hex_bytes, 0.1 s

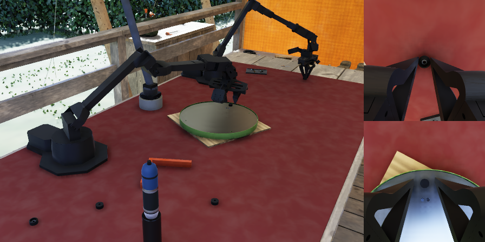R 201 541 1327, 20 90 39, 88 0 -47, 35. L 647 567 1745, -1 100 0, -71 0 -71, 20. Camera 589, 0 43 90, 100 0 0

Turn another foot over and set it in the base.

8167FB7747FB8038147657FC81B797801800814B9E
